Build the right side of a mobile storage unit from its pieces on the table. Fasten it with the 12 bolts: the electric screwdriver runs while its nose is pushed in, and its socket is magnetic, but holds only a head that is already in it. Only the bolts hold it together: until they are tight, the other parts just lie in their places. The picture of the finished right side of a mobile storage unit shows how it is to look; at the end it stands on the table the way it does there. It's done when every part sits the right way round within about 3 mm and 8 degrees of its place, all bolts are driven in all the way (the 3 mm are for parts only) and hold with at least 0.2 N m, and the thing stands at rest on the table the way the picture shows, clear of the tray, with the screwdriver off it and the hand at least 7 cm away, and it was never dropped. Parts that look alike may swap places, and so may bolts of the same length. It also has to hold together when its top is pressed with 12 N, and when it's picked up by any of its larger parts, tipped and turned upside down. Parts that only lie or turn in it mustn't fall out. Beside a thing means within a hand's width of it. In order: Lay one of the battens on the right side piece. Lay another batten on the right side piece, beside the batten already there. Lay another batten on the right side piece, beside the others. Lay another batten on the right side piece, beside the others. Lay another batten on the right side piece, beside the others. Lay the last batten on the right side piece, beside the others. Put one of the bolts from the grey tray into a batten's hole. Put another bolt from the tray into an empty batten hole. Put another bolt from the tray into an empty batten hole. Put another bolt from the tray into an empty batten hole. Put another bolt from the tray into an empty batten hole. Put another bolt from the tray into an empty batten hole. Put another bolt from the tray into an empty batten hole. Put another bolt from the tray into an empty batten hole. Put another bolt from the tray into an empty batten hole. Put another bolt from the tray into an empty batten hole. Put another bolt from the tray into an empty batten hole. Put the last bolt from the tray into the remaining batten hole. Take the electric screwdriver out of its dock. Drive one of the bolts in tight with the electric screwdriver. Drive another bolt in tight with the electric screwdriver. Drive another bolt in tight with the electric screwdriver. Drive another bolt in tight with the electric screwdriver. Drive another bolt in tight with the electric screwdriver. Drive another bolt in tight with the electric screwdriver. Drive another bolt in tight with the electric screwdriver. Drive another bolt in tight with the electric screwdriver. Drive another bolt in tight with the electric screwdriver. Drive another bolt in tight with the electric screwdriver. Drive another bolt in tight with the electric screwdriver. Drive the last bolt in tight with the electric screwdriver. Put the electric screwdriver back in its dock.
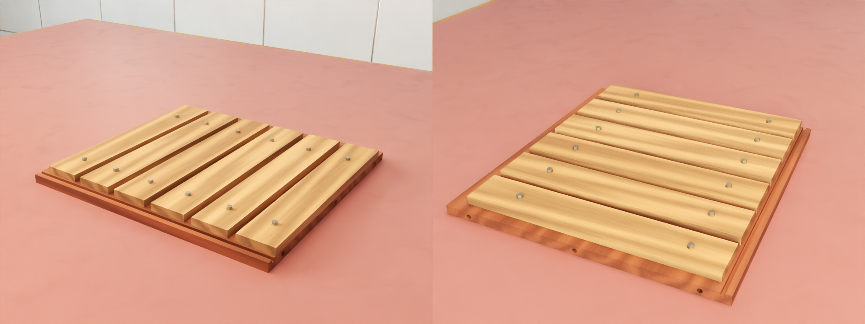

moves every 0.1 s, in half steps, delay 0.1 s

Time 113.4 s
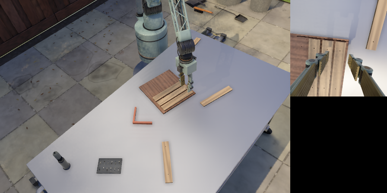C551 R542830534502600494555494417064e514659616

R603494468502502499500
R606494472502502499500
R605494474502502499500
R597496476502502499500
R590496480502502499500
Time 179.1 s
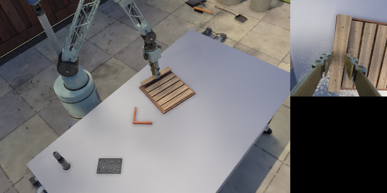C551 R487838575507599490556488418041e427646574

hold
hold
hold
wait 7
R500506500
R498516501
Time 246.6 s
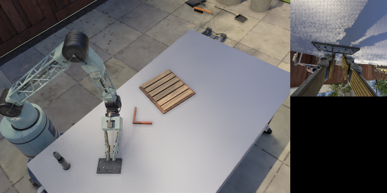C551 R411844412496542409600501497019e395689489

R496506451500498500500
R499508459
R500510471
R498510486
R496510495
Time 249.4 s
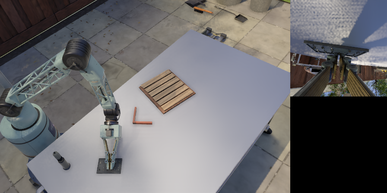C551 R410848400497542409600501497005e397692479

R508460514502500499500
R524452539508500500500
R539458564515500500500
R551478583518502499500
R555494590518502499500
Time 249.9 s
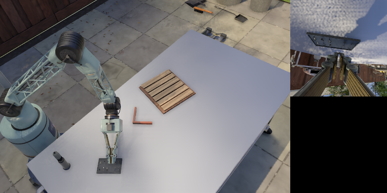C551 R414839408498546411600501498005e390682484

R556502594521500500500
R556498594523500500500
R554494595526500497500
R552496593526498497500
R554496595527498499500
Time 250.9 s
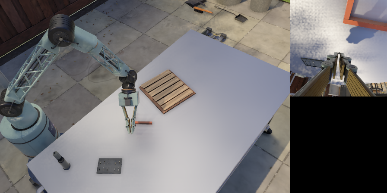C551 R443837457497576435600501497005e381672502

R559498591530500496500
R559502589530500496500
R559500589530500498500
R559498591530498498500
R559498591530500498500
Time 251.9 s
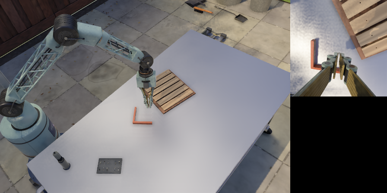C551 R472835506500597474600500498005e384677508

R557508592529500498500
R556504592528500496500
R558504594530500496500
R559504596530500496500
R560502593528500496500
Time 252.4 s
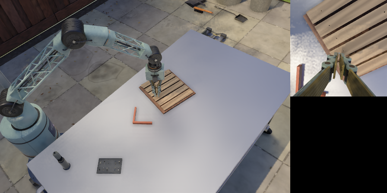C551 R487836530500600496600500497005e391686511

R561502591528500496500
R557502592526500497500
R553502591526500497500
R548502588524502495500
R546504580522502496500
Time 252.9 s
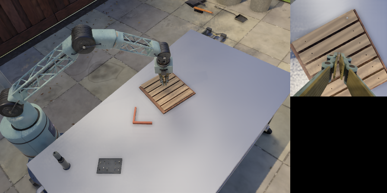C551 R501835554501599515600500498005e399699515

R541508571518500497500
R534514561514500498500
R525522545512500497500
R516526527510502497500
R510518512
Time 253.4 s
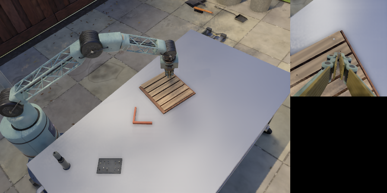C551 R511837572502596527600499498005e404711519

hold
hold
hold
hold
hold
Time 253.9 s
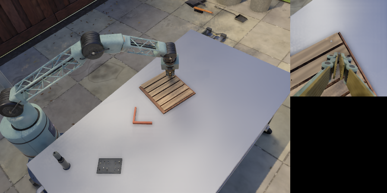C551 R512839573503595530600498497005e405712519

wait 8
R498502501
R498508501499498502500
R498510499
R498512501499500504500
R500506500
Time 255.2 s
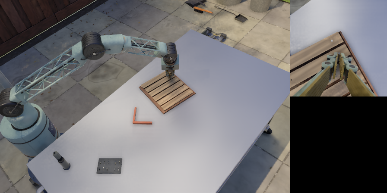C551 R511841573501596529600500498005e406714519

R500506500
R498504501
R500504500
R500504500
R500504500
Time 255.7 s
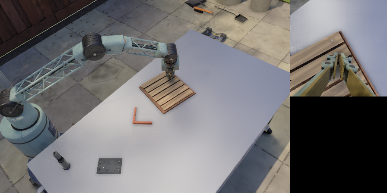C551 R511842573500596529600500497005e406715519

R500504500
hold
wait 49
R500500500500500500514
R500500500500500500506
hold
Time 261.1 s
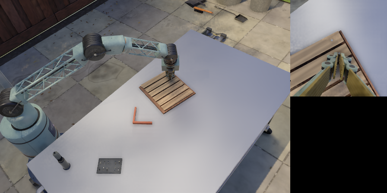C551 R511842573500596529600500497005e407716519

hold
R497496497
R490484486498500499500
R479474469496500499500
R464474448489500499500
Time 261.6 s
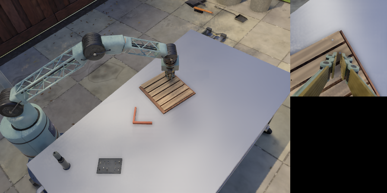C551 R510841572501596528600500497012e406713519

R452486428484498501510
R445492416482498501500
R440494407478498502500
R436494406476498503500
R437496410474498503500
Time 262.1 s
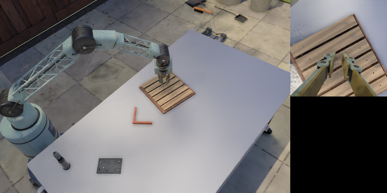C551 R498838554502598518600498498022e397696514

R436498408474498503500
R439500409472498504500
R439500411470498502500
R440504415470498502500
R442504415470498502500
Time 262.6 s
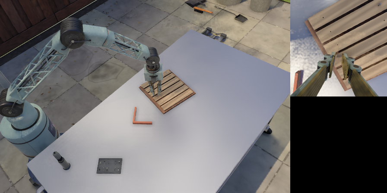C551 R482838530502600498600498499022e388682510

R442502413470500502500
R444500412470500502500
R441498411468498503500
R441496411468498503500
R440494413468500503500
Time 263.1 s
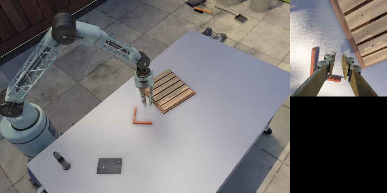C551 R467839507502597476600498501022e382674508

R439498411468500503500
R439500411468500503500
R442500413467498501500
R444500414469498501500
R443500417470500502500
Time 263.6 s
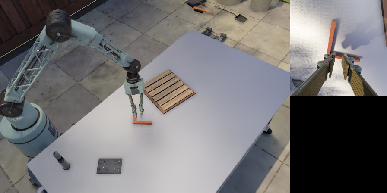C551 R451838484503588453600498503022e377669507

R442498415470500502500
R444502414467500501500
R443504410469500501500
R441504411470500502500
R439502411471500502500
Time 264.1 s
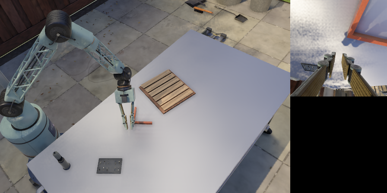C551 R436839462504575434600499504022e378669506

R442504415471500502500
R444504414471500500500
R442506415473500499500
R438506416475500501500
R438506416475500501500
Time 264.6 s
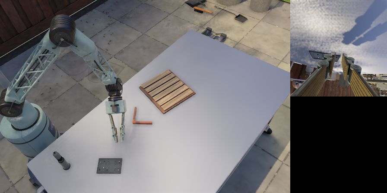C551 R421840439504560420600500505022e382674501

R441504419477500500500
R447506426480500502500
R457510435482500501500
R469516451485500500500
R479518464488502501500
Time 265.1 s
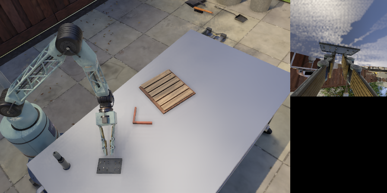C551 R407842419505546411600501506022e390682493

R491510482
hold
hold
hold
hold
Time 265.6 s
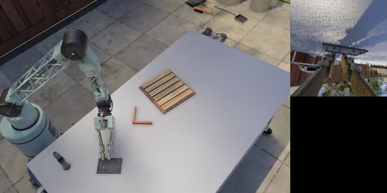C551 R404844414504542409600502506022e394687491

hold
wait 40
R501502496499500498490
R500502479
R502504462500502500500
R501506452
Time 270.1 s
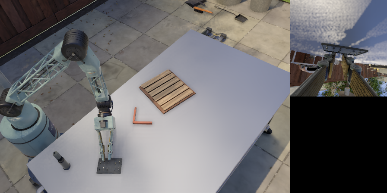C551 R404844413504541409600501505020e395688490

R501510452500502500500
R499510461500502500500
R501510473
hold
hold
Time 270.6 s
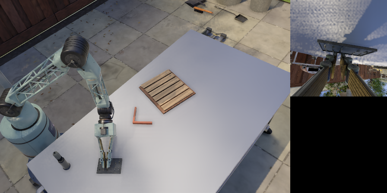C551 R404846402502542409600502503012e396690480

hold
hold
hold
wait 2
R499502498
R501504498
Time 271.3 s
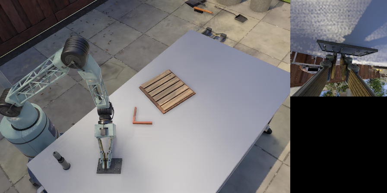C551 R404846402502541409600502503012e396690480

R503508497
R502508499
R500506500
R500502500
R500502500
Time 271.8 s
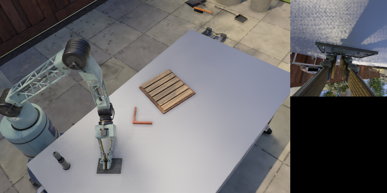C551 R404848401502541409600502503012e397691479

R500502500500500500488
hold
hold
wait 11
R501496502
R505476505502500499500
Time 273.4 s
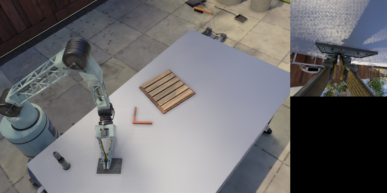C551 R405848401502541409600502503006e397692479

R512456513504500499500
R527452536510502499500
R544460560515502500500
R556476580517502501500
R560488587519500501500
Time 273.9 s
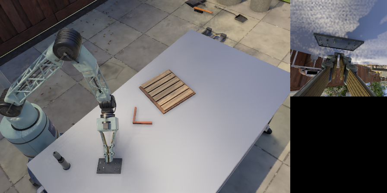C551 R411839410502548412600501503006e389680484

R562494586521498500500
R562496586525498499500
R565500588527500499500
R565504590527500499500
R565500590525498499500
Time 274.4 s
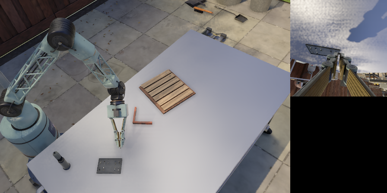C551 R427838433501562422600501502006e382673495

R565494588527498499500
R565494590529498498500
R565496590529498498500
R565498588529500498500
R563498588529500500500
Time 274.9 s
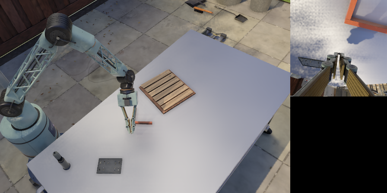C551 R443836457501577436600501503006e379670500

R563500588529498500500
R565500588530498498500
R565500588530500498500
R564502586531500499500
R565506583530498498500
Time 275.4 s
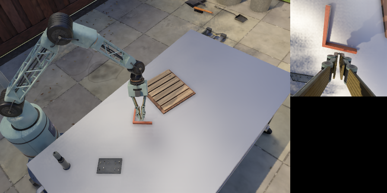C551 R459835481501590456600501503006e380671503

R567508581530498498500
R567508581530500498500
R567506583530500498500
R566500585530500498500
R564496586530500498500
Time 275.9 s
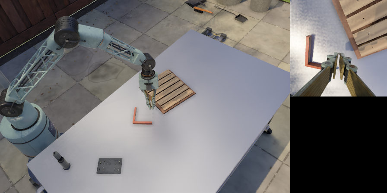C551 R476836503501597477600500503006e385678505

R562498586529500498500
R560502585529500498500
R562508584529500498500
R564508584529500498500
R564508584529500498500
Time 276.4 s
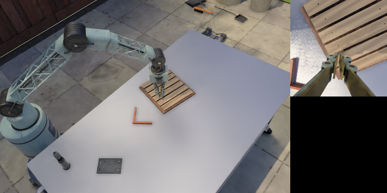C551 R492835525500600499600500503006e393687506

R562504584526500497500
R562502586526500497500
R563500588524500497500
R559504583522500498500
R553506576522502498500
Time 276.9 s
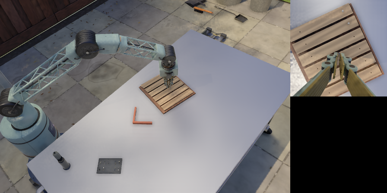C551 R508834548500598517600499503006e402703510

R548510565518502497500
R541512555516500498500
R528520540512500499500
R519524522
R509518510
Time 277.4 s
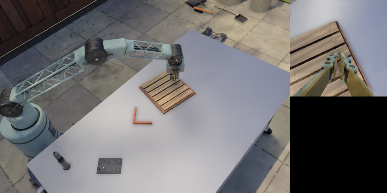C551 R518837562500596528600499503006e409719513

hold
hold
hold
hold
hold
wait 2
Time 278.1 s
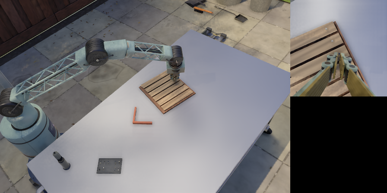C551 R519838563501596529600498503006e410720513

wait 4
R498502501499500498500
R498506499
R497508497501500496500
R497510497
R499506498
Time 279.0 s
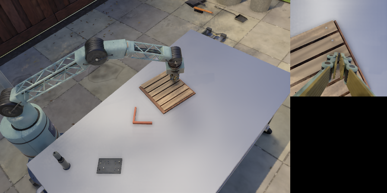C551 R519840562503596529600496503006e409719513

R500506500
R500504500
R500506500
R502506499
R502506499
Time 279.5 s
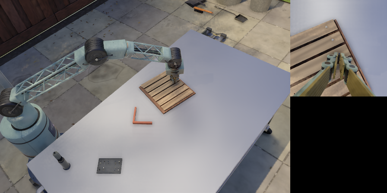C551 R519841562503596530600496503006e409718513

R499506498
hold
hold
hold
hold
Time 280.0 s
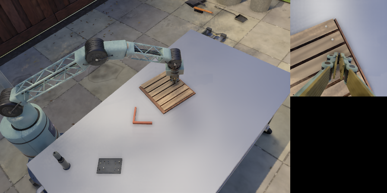C551 R519842562503595530600496503006e410719513

hold
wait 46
R502500499498500501514
R502500499498500501506
hold
R498502501
